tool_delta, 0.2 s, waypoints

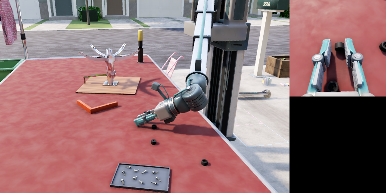R -16 435 879, -82 50 29, 33 0 94, 25. Base. Camera 456, 0 36 93, 100 0 0

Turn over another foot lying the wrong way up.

R506500503500466501500
